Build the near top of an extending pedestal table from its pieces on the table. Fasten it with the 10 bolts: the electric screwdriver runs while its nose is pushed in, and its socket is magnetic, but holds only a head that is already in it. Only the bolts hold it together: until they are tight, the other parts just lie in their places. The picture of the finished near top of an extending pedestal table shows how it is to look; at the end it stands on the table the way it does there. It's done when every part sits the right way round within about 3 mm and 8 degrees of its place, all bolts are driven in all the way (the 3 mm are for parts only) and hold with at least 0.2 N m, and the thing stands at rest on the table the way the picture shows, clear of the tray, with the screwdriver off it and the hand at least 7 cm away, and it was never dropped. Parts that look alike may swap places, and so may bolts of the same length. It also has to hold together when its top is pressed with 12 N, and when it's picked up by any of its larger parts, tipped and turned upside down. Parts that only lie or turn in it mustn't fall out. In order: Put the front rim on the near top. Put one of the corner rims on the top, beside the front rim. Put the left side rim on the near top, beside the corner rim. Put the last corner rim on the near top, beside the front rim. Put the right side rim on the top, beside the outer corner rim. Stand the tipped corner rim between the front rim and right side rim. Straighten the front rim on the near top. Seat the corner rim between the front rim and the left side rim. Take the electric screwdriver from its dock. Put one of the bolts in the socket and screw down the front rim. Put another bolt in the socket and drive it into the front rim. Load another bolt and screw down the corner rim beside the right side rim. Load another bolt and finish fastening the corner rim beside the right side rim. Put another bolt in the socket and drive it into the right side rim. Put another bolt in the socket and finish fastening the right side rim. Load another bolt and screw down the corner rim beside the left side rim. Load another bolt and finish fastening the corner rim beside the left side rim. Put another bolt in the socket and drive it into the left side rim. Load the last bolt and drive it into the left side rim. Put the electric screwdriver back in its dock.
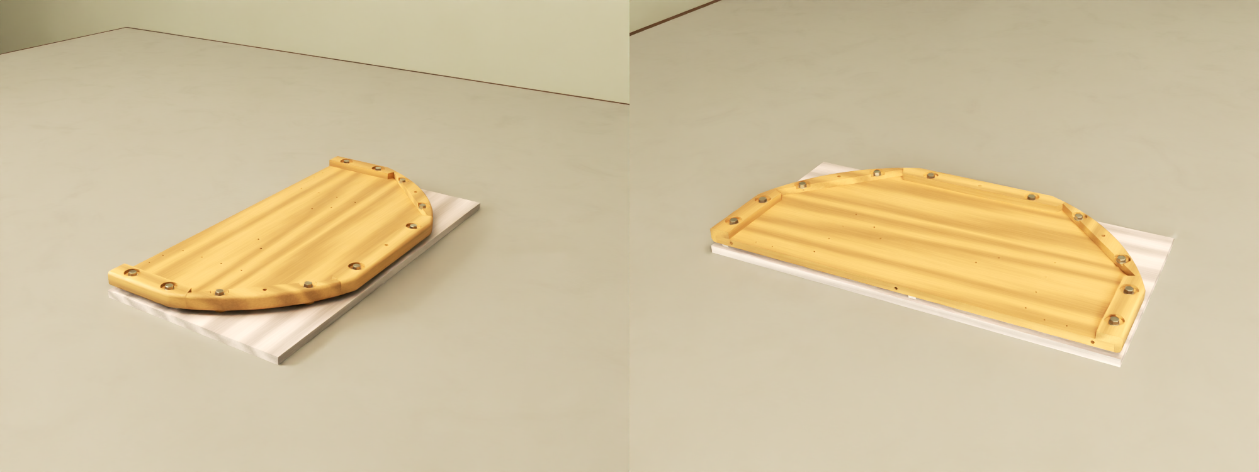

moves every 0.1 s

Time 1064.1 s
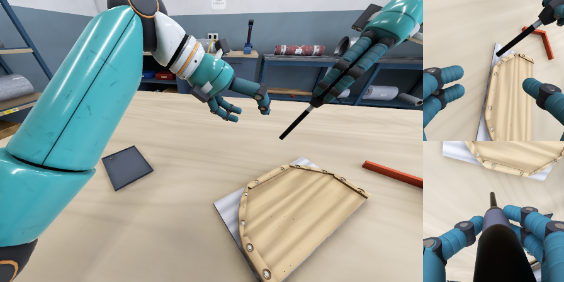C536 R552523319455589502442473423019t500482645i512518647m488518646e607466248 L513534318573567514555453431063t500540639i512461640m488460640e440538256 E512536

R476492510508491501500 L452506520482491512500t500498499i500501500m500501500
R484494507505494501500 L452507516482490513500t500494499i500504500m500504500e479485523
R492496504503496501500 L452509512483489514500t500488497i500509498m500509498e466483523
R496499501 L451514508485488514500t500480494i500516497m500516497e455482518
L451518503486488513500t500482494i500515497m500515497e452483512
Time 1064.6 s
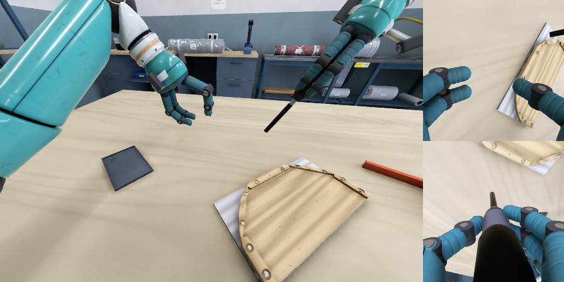C536 R546521322454589504449478417019t500482645i512518647m488518646e603467251 L486540325552585503579453461037t500525635i512471638m488471638e424530268 E512536

L450518500486488513500t500483492i500515495m500515495e452481509
L450518497487488514500t500494497i500506497m500506497e453479506
L449518498488488514500t500518504i500493496m500493496e455476504
L449519499489487514500t500519502i500497496m500497496e459473503
L451518499490487515500t500505498m500498496e464472504
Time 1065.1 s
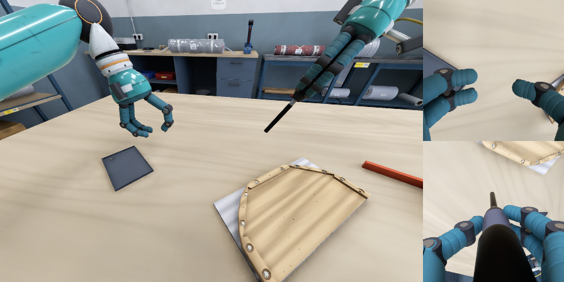C536 R546521322454588504449478417019t500482645i512518647m488518646e603467251 L457551324529595492595471492038t500531634i512476632m488476632e399518272 E512536

L453516499491487515500e471474503
L453516497491486515500t500492497i500502499m500502499e478479500
L453515495492486516500t500502499i500506500m500505500e480481498
L452517493493487516500t500496500
L456519494495488514500t500493500i500505500m500505500
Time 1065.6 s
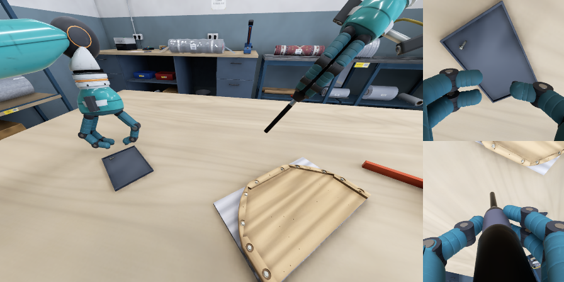C536 R546521322454588504449477417019t500482645i512518647m488518646e603467251 L430560322503598482598500519025t500524630i512482631m488481631e387507271 E512536

L467519497497491511500t500489500i500506500m500505500
L478519499498495507500t500496500m500505500
L490515499499498503500t500498500
L497511499t500498500
Lt500499498i500503498m500502499
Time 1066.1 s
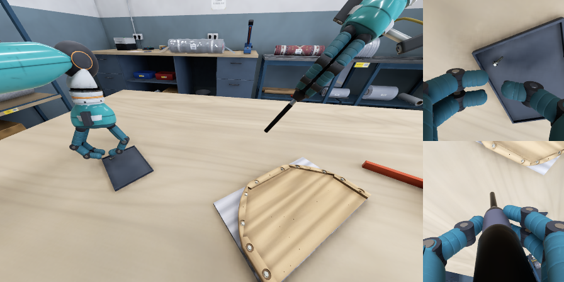C536 R546521322454588504449478417019t500482645i512518647m488518646e603467251 L422568321496598479596509526013t500517630i512487631m488486631e385508269 E512536

Lt500494496i500506497m500506497
L501500500t500499500i500499500m500501500
Li500498501m500499501
hold
hold
hold
hold
hold
Rm500479491
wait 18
L500501501t500499500i500501500m500501500
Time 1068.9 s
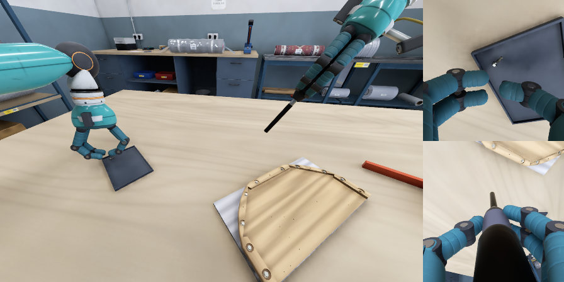C536 R546521322454588504449478417019t500482645i512518647m488518646e603467251 L422568321496598479596509526010t500514630i512487630m488487631e385508269 E512536

L500505503
L499509504
L499511504t500497498i500502499m500502499
L499511504t500499500i500501500m500501500
L499509502
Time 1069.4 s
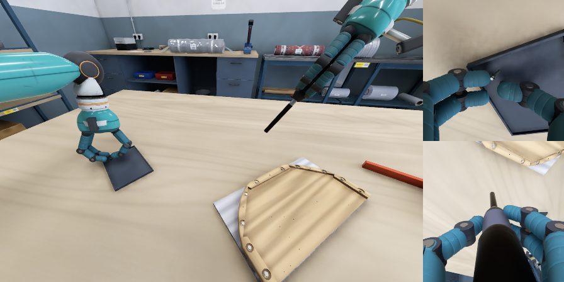C536 R546521322454588504449478417019t500482645i512518647m488518646e603467251 L421573323496598479596509526006t500512629i512489630m488489630e388510270 E512536

L500506501
L500504500
hold
Li500499501
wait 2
Lt500496500i500504501m500505500
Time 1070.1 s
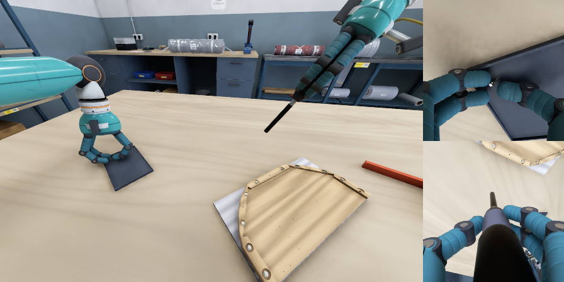C536 R546521322454588504449478417019t500482645i512518647m488518646e603467251 L421574323496598479596509526006t500512629i512489630m488489631e388510270 E512536

hold
Lt500496500m500505500
Lt500496500i500504501m500504500
Lt500501500i500499501m500501500
Lt500499499i500501500m500502499
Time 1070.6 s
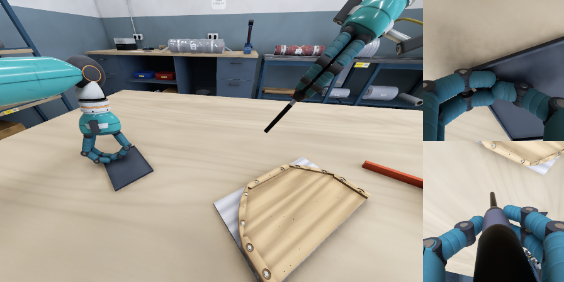C536 R546521322454588504449478417019t500482645i512518647m488518646e603467251 L421574323496598480596509526000t500507629i512494629m488495631e388510270 E512536

Lt500497498i500502499m500504498
Lt500495497i500503499
Lt500496498
L501497499
L501493498t500499499i500501500
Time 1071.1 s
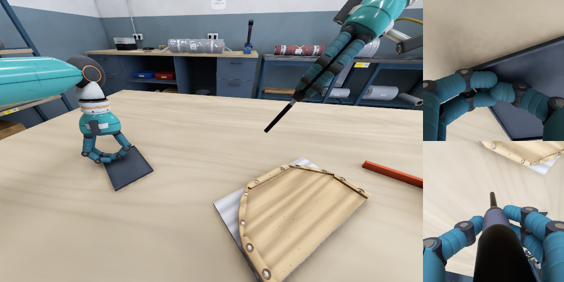C536 R546521322454588504449478417019t500482645i512518647m488518646e603467251 L422574323496598479596509526000t500505628i512495629m488497630e388510270 E512536

L500493498500508500500t500499500m500501499
L500496498501518500500i500501500
L500498498501525500500
L500500498500528500500e497492503
L501501499499524500500
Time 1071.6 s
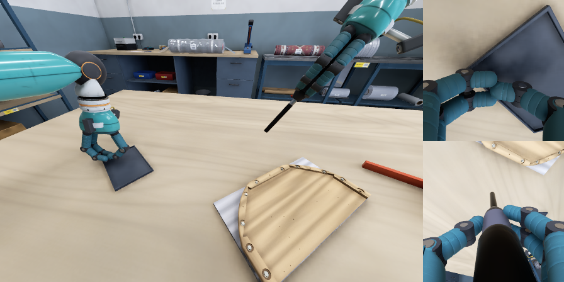C536 R546521322454588504449478417019t500482645i512518647m488518646e603467251 L421572322490598482600509497000t500505628i512495629m488496630e386508271 E512536

L500502500499517500500
L500505500500510501500
L500505500
L500503500
L500502500
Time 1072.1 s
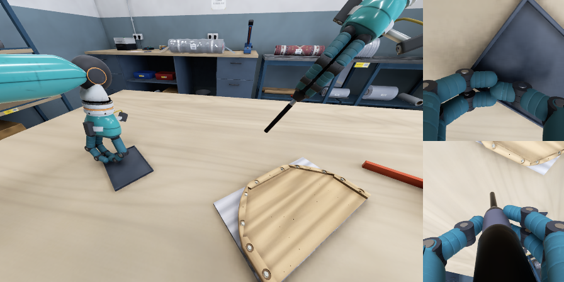C536 R546521322454588504449478417019t500482645i512518647m488518646e603467251 L421574322486598484596510475000t500505628i512495629m488496630e387507271 E512536

L500501500
hold
hold
Li500501500
Lt500501500i500499500m500499500
Lt500505501i500495501m500495501
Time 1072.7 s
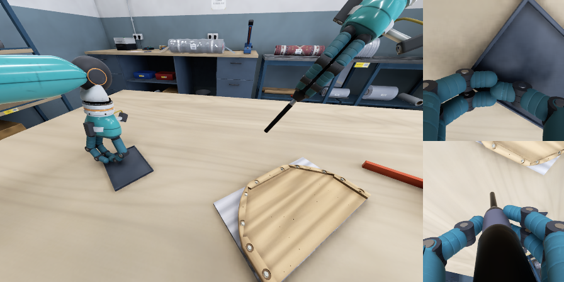C536 R546521322454588504449478417019t500482645i512518647m488518646e603467251 L422574322486598484596510475000t500506628i512495629m488496630e387507271 E512536

Lt500509501i500491501m500491501
Lt500509501m500491501
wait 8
Lt500500501
hold
hold
hold
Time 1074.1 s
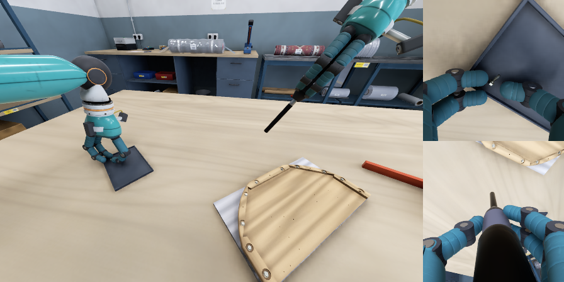C536 R546521322454588504449478417019t500482645i512518647m488518646e603467251 L422574322486598484596510475012t500515630i512486630m488486631e387507271 E512536

hold
Rt500529485
hold
L500497500
L500491500
L501488501499507498500
L500492502498522496500
L500496502497534494500
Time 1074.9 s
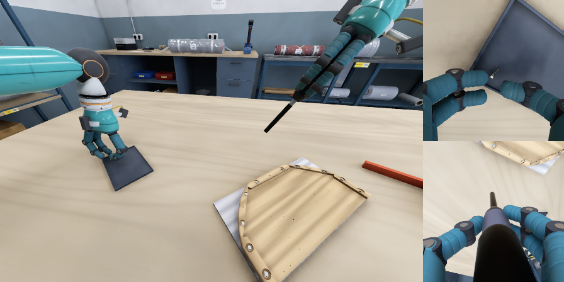C536 R546521322454588504449478417019t500482645i512518647m488518646e603467251 L422571323486598485594508466012t500515630i512486630m488486631e386505272 E512536

L501498501497541493500
L501498502497544492500
L501499502497545493500
L501499502498546493500
L500498502498546494500
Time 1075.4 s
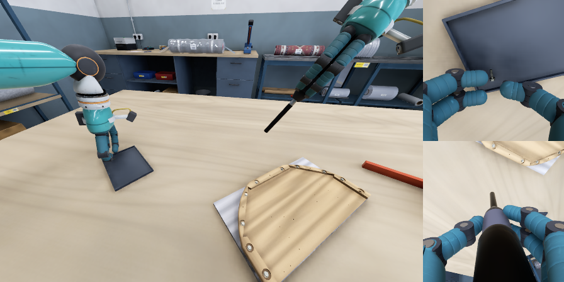C536 R546521322454588504449478417019t500482645i512518647m488518646e603467251 L422570324489599490532494406012t500515630i512486630m488486631e383501272 E512536

L500498502498546494500
L500499502498546494500e495490501
L500499502498546495500
L501499502498546496500
L501499501499546496500t500499499
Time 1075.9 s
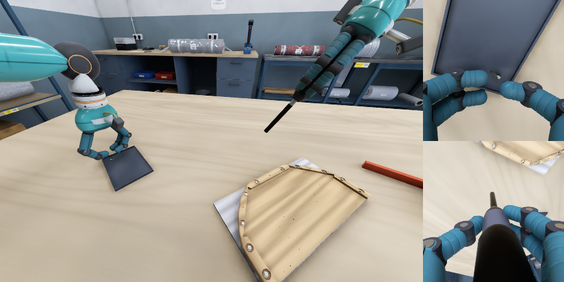C536 R546521322454588504449478417019t500482645i512518647m488518646e603467251 L423569325492599495447491416012t500515630i512486630m488486631e381497272 E512536

L500499501499546496500
L500499501499546497500
L501499502500545498500m500501500
L501499502500542498500
L500499502500536498500
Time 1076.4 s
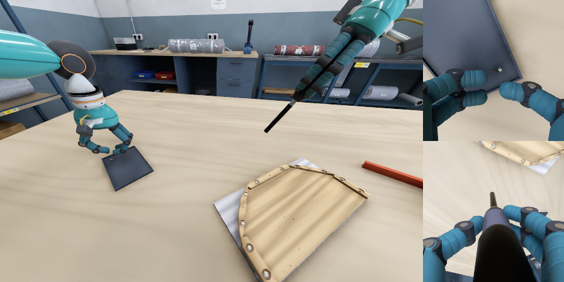C536 R546521322454588504449478417019t500482645i512518647m488518646e603467251 L423569326494600499403494478011t500515629i512486630m488486631e379494272 E512536

L500499501500527499500
L500500501500518500500
L500500501500510500500
hold
hold
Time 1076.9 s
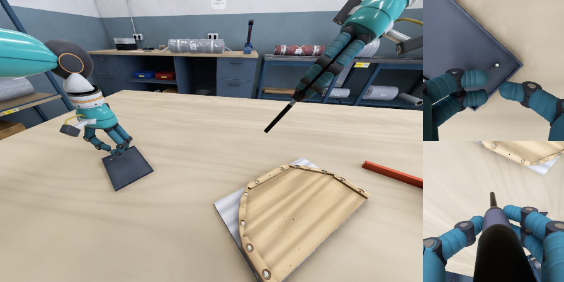C536 R546521322454588504449478417019t500482645i512518647m488518646e603467251 L423568327495600501401495516011t500515629i512486630m488487631e378493272 E512536

hold
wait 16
L500503499500499500500
L500508497500497500500
L500511497500496500500
L500513498500496500500
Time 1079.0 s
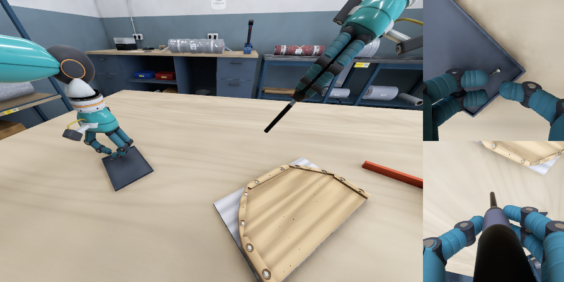C536 R546521322454588504449478417019t500482645i512518647m488518646e603467251 L423571326495600501401495513011t500515629i512486630m488487631e378494271 E512536

L500511499
L500508500500499500500
L500505500
hold
Lm500499500
Li500500501
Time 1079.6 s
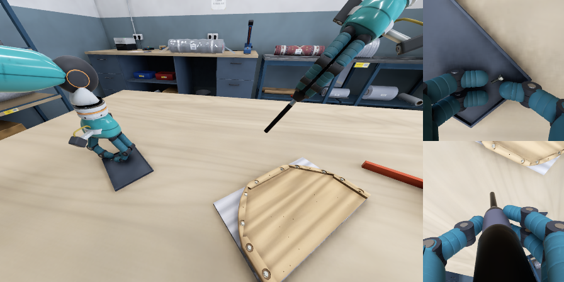C536 R546521322454588504449478417019t500482645i512518647m488518646e603467251 L423575326495600501401495510010t500514629i512487630m488488630e379496271 E512536

hold
Lm500498501
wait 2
Li500500502m500498502
hold
L499501500
L498501500
L498501501i500499501
L498502501
hold
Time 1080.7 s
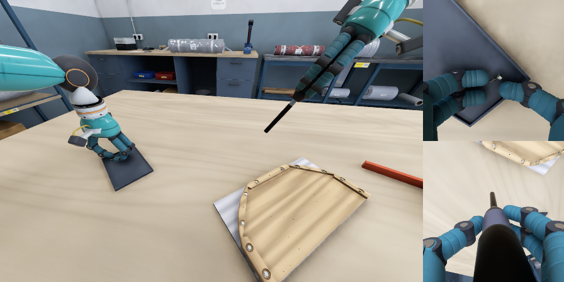C536 R546521322454588504449478417019t500482645i512518647m488518646e603467251 L423575326495600501401495510011t500514629i512487631m488486631e379496271 E512536

Lm500500501
R500499500 Lt500495500i500505500m500505500
hold
Li500505500m500505500
Lt500496500i500505500m500505500
Li500505500m500505500
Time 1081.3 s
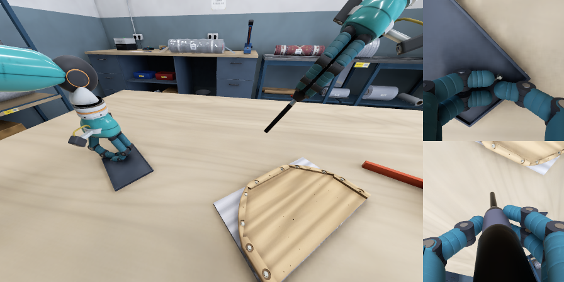C536 R546521322454588504449478417019t500482645i512518647m488518646e603467251 L423575326495600501401495510000t500509629i512493630m488492630e379496271 E512536

Lt500497500
Lt500501500i500501500m500501500
Lt500497498i500502499m500502499
Li500502499m500502499
Lt500496498i500503499m500503499
